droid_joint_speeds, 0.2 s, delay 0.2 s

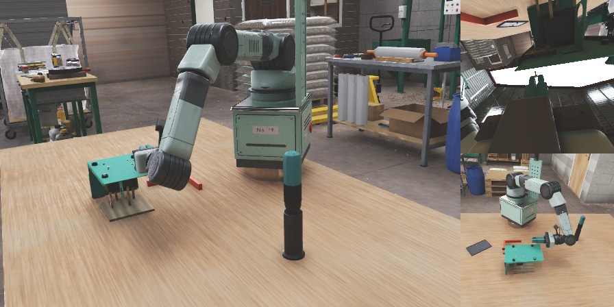R joints -79 77 0 69 -56 107 -27, 257 371 170, 66 -75 -5, 75 66 1, 5. Camera -294 1335 479, 30 -91 -29, -95 -30 -5

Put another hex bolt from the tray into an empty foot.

[0.00, 0.05, 0.00, -0.06, 0.00, 0.01, -0.01, 0.94]
